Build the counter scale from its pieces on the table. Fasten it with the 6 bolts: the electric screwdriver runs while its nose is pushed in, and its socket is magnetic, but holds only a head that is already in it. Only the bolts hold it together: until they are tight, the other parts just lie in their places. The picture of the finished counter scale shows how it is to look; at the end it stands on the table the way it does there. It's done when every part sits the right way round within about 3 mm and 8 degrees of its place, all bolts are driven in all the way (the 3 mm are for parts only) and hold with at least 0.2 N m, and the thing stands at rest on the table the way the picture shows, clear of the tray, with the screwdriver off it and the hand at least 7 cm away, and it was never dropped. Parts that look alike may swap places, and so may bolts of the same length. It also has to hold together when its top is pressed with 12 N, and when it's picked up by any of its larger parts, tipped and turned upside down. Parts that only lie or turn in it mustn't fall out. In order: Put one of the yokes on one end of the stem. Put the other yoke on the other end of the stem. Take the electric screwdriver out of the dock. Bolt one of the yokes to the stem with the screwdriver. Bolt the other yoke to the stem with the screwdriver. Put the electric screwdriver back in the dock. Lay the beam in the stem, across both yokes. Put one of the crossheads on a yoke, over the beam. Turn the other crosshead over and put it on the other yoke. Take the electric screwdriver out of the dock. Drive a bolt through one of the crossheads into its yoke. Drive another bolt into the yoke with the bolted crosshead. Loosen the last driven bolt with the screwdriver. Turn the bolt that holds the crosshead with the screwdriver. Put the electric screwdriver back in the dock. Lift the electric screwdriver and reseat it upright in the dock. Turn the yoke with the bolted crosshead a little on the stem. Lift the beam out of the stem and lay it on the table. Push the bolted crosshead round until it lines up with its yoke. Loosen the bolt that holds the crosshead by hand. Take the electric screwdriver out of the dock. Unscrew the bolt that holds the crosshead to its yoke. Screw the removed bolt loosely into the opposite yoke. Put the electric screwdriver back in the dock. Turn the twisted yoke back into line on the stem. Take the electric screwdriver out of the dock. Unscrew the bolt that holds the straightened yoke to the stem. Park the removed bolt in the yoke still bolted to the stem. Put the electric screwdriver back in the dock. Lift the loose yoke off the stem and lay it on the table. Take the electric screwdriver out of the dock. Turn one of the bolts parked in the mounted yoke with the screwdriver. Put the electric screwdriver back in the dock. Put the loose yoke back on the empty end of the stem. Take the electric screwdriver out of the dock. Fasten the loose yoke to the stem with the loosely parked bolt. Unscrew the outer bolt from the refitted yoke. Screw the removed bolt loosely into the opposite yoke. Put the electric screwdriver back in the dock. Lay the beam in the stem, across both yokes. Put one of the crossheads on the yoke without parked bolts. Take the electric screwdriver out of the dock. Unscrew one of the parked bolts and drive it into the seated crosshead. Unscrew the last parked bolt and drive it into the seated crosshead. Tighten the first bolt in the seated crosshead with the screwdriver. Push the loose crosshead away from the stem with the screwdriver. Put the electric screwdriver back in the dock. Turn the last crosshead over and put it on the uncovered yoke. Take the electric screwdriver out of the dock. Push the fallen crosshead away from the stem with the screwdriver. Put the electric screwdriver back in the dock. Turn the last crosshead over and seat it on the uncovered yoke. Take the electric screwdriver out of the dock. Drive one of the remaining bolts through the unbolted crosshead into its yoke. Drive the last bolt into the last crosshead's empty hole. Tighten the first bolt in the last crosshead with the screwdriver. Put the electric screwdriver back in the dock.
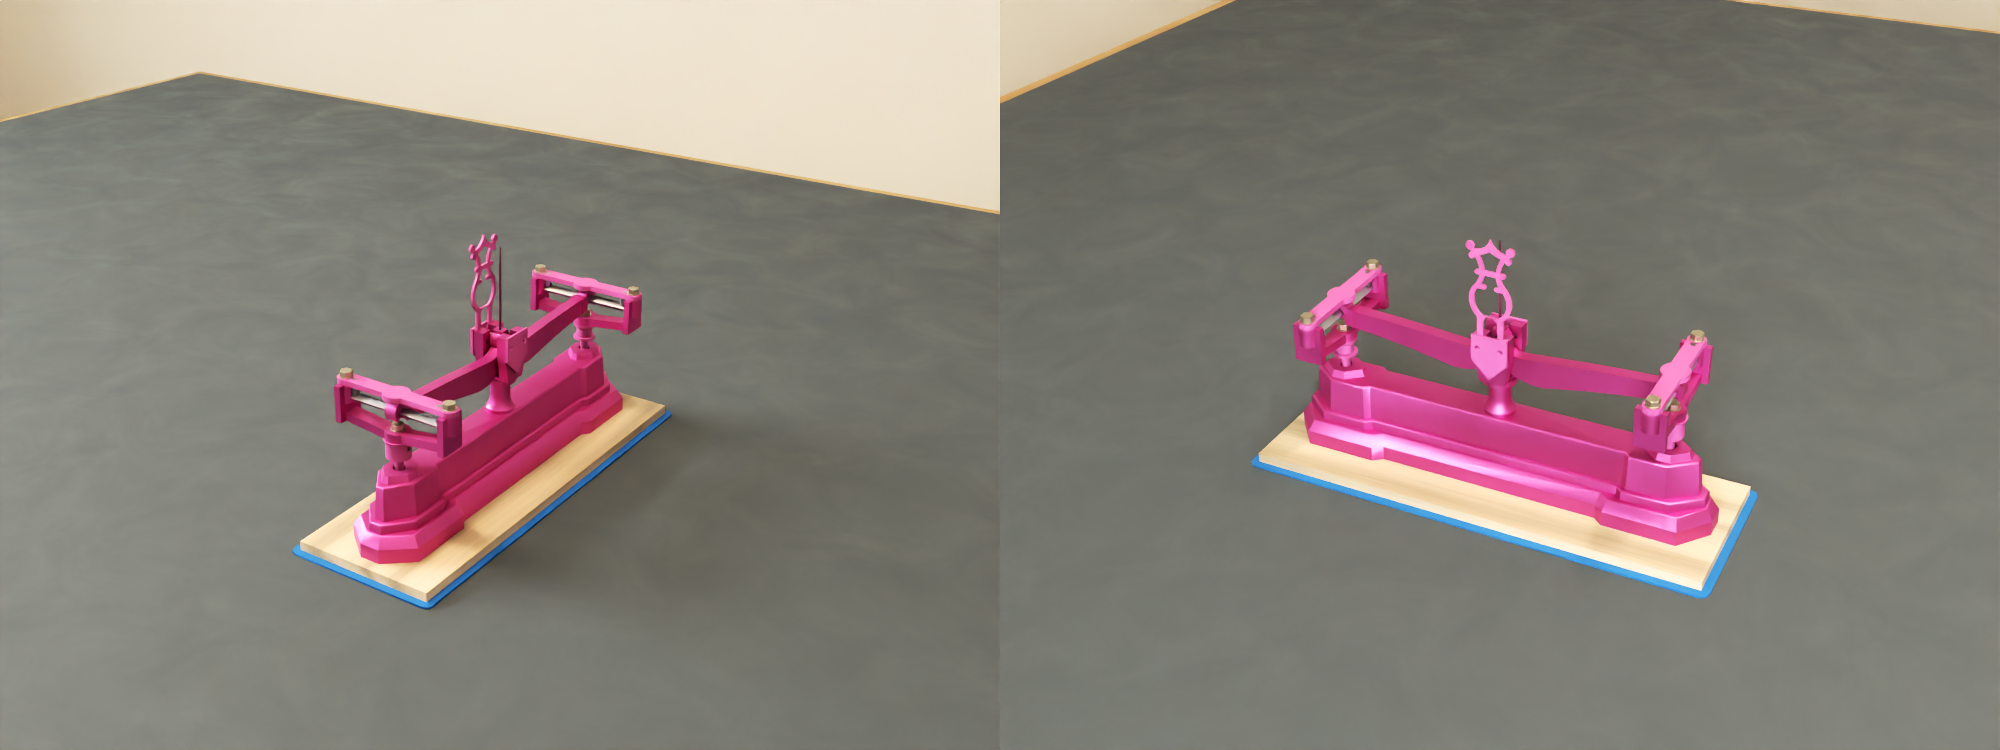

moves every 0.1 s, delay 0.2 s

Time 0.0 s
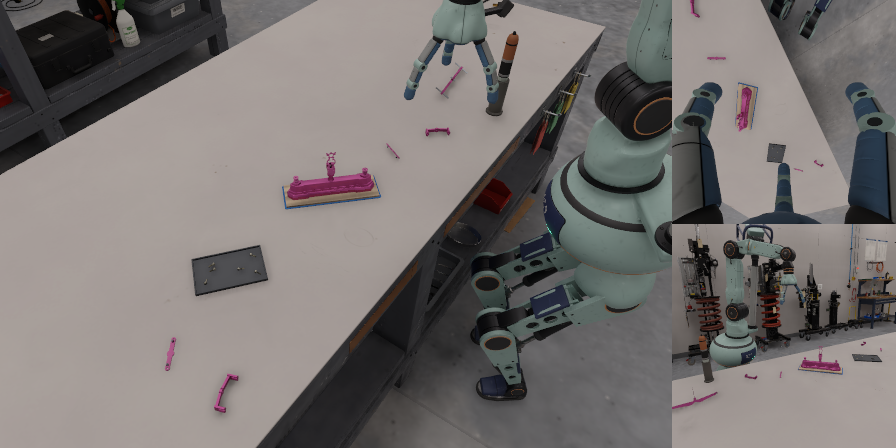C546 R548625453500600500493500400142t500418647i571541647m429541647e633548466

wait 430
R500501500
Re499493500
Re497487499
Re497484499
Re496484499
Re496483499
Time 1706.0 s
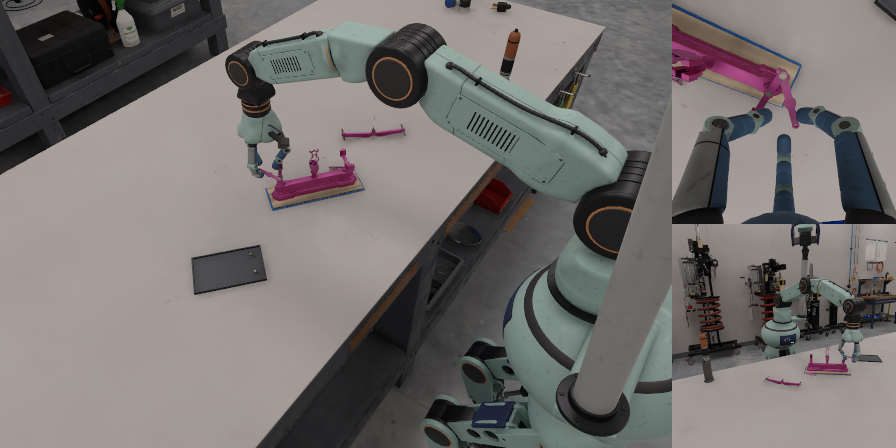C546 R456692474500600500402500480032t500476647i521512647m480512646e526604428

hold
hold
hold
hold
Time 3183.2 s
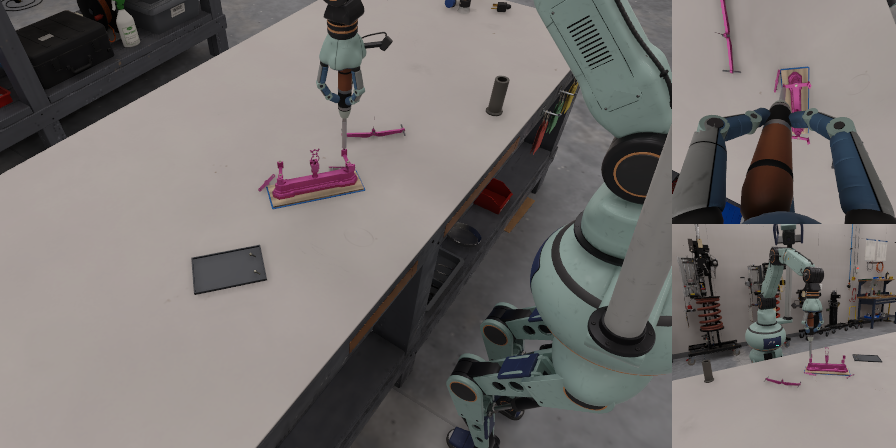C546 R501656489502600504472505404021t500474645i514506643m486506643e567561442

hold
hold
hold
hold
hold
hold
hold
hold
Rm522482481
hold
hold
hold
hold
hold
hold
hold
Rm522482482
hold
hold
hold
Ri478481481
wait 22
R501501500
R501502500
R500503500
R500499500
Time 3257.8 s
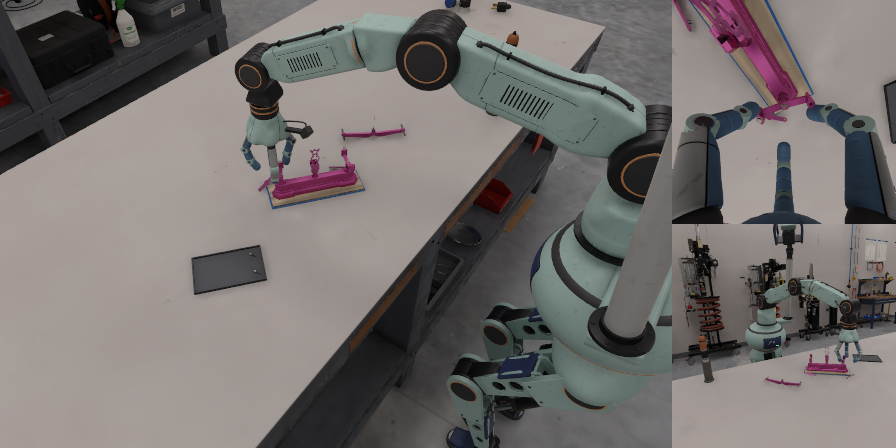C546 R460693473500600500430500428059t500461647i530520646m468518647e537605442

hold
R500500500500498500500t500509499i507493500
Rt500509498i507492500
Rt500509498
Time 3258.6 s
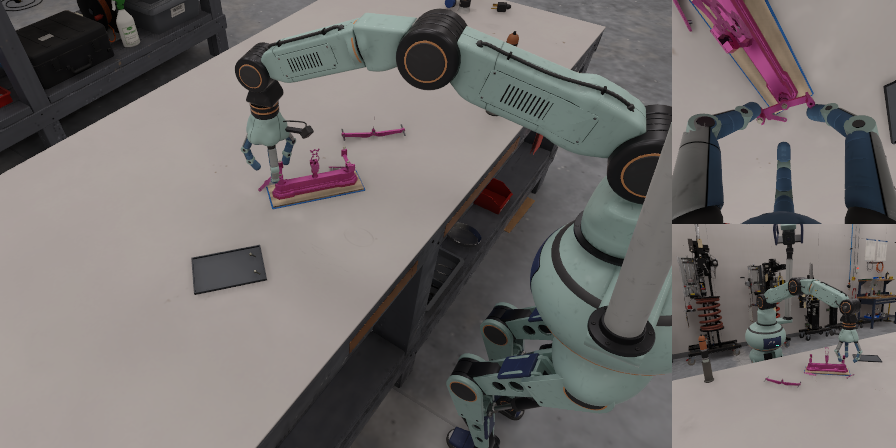C546 R460693473500600500430500428059t500462647i531520646m468518647e537605442

Rt500509498i507491500
hold
hold
Rt500507498
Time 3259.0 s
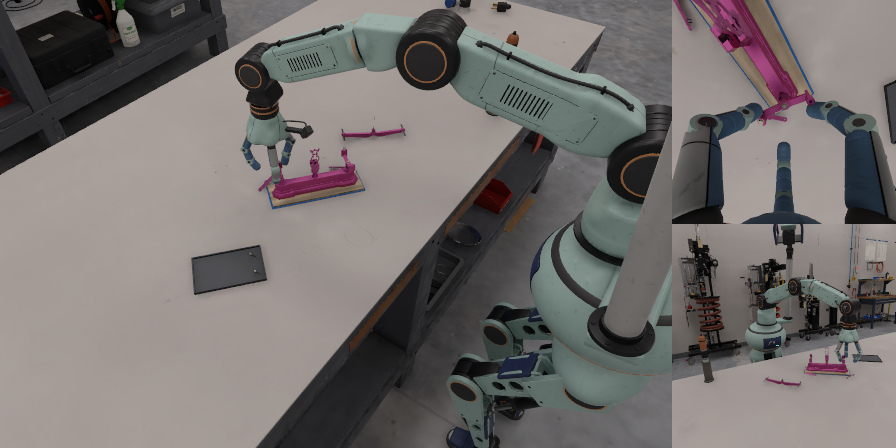C546 R460693473500600500430500428058t500464647i533518647m468518647e537605442

hold
hold
Rt500506498i504493499
Rt500505498i503494499
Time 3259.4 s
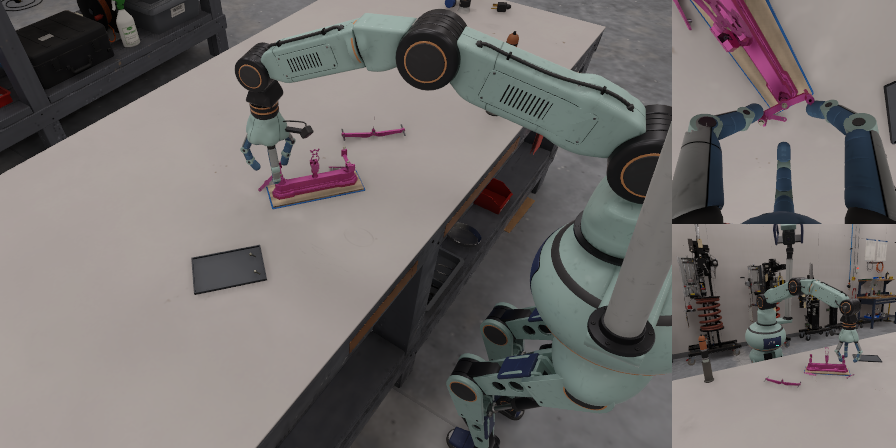C546 R460693473500600500431500428058t500465646i534517647m468518647e537605442

hold
hold
Rt500504499i503495500
Ri502495500
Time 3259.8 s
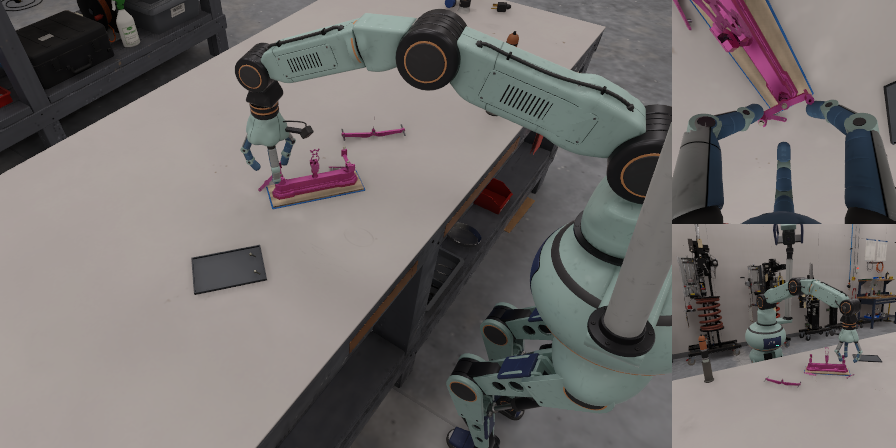C546 R460693473500600500431500428057t500465646i534517646m468518647e537605442

Rt500503499
hold
Ri501496500
R500500500t500503500
hold
Rt500502500
hold
Ri500497500
hold
Rt500502500i500497499
Rt500501500
Ri500498499
hold
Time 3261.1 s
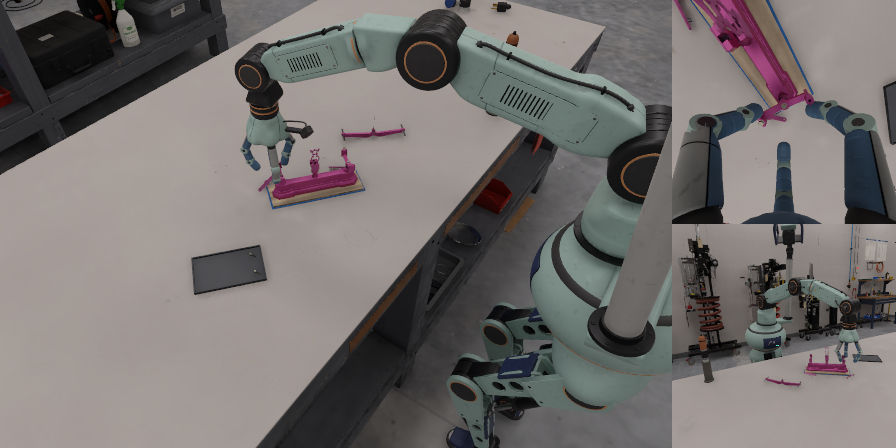C546 R460693473500600500431500427057t500463647i532518646m468518647e537605442

hold
hold
Ri500498500
Rt500501499
Rt500500499i499499500
hold
hold
Rt500501500
hold
Rt500501501
hold
hold
Ri500500501
Rt500500499
hold
hold
hold
Rt500500501
Ri500500499
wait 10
R500500500500499500500
R500500499500498500500
R500500499500496500500
R500500499500494500500t500500499
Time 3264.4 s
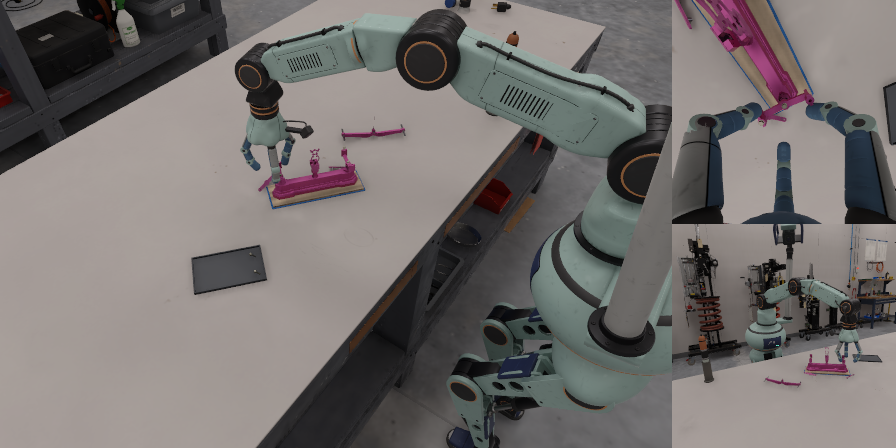C546 R460693473500600500432500427058t500463647i532518646m468518647e537605442

R500500499500494500500
R500500499500495500500t500501499i502499501
hold
hold
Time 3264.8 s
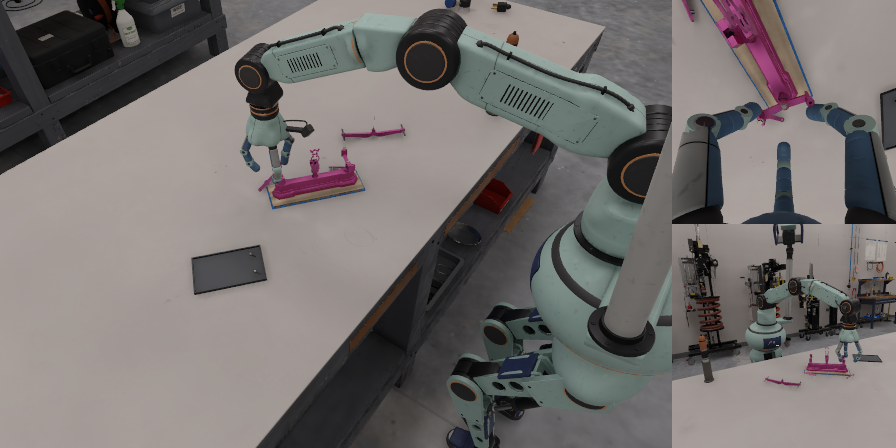C546 R460693473500600500437500422058t500462647i530519646m468518647e537605442

Rt500503500
Ri504498500
Rt500504500i504497500
hold
Rt500504499i505497500
hold
Rt500504499i505496500
Ri505496500
Ri506496500
Rt500505499
Ri506495501
hold
Ri506495501
hold
Rt500506499i507495500
Ri507494500
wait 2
Rt500506498
hold
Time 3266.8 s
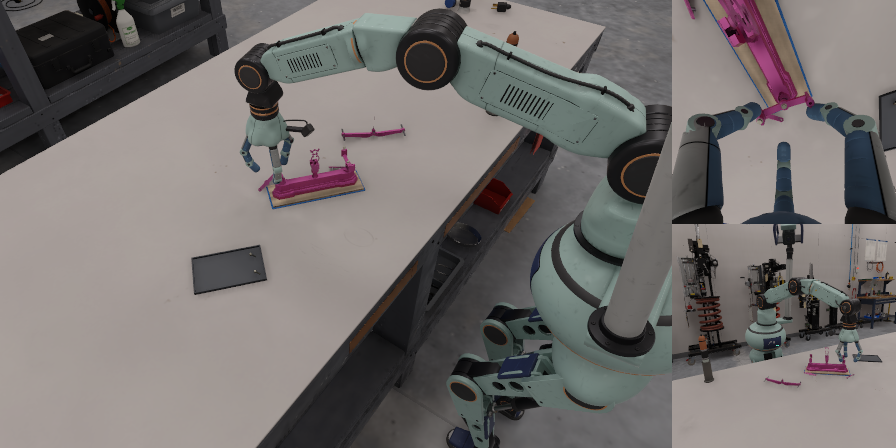C546 R460693473500600500438500422059t500462646i531519646m468518647e537605442

Rt500507498i507493500
hold
Ri508493500
hold
Ri508493499
hold
hold
Rt500508499i508492500
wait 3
Ri509492500
Rt500508498
hold
hold
Rt500504499
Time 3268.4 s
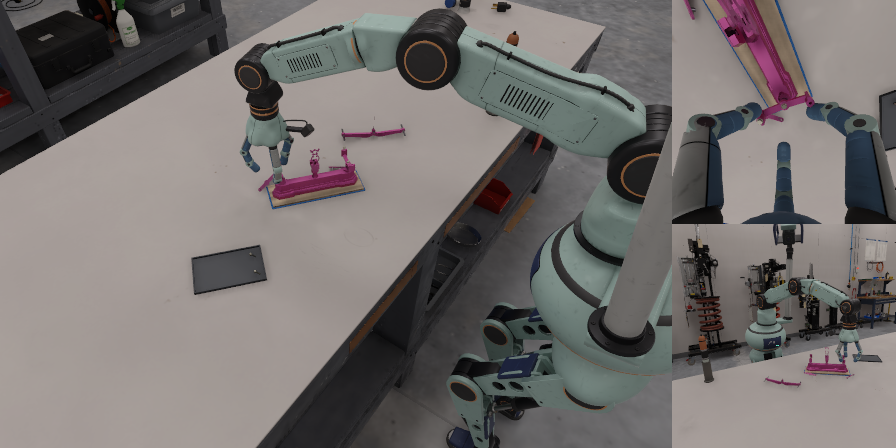C546 R460693473500600500438500421057t500465646i534517646m468518647e537605442

Ri504495501
Rt500501500
Rt500499500
Ri503496500
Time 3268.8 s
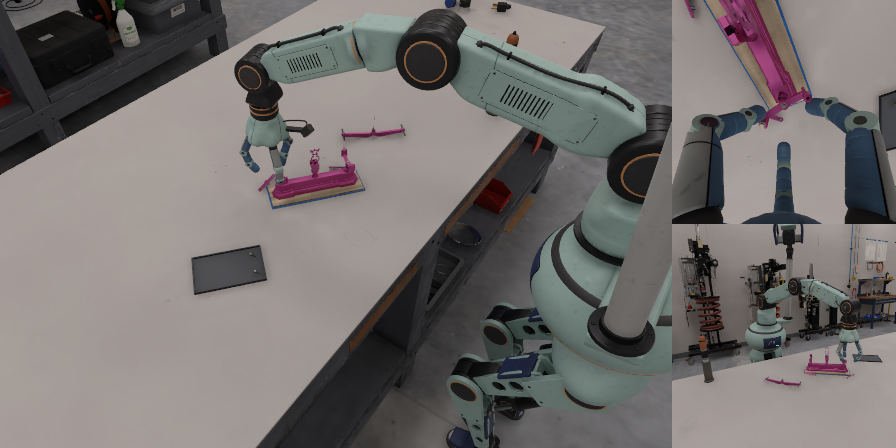C546 R460693473500600500439500421056t500468646i536514647m468518647e537605442

Rt500498500i502497499
Rt500498500
Rt500497501i501498500
Ri501498500
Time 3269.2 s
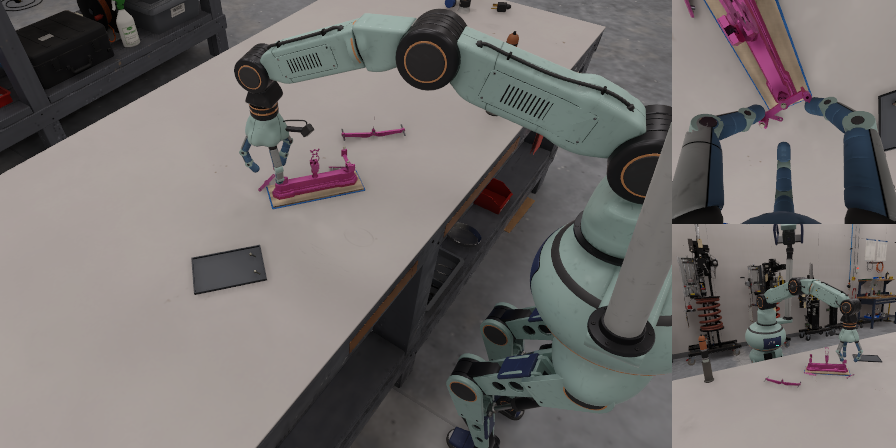C546 R460693472500600500439500421057t500465646i536514647m468518647e537605442

Ri500499500
Rt500499500i500499499
Ri500500499
Ri499501500
Ri499501500
Ri498501500
Ri498502500
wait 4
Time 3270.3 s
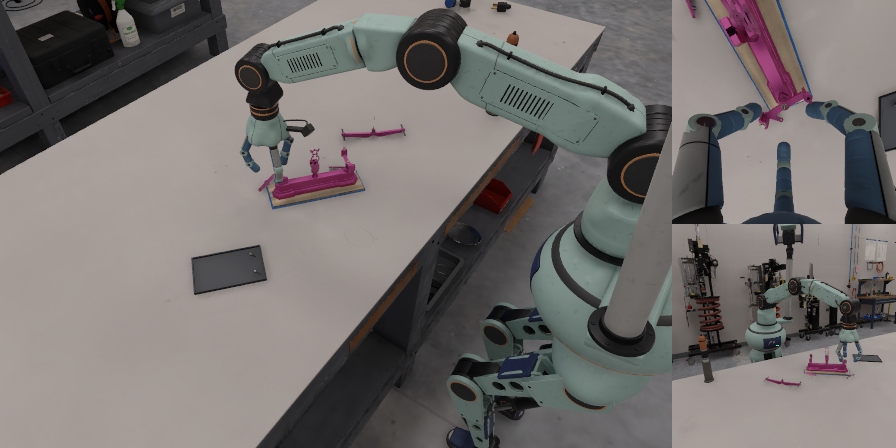C546 R460693473500600500439500421058t500463647i532518647m468518647e537605442

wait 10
R500500500500498500500
R500500500500497500500
R500500499500495500500
R499500499500494500500
R499500499500495500500
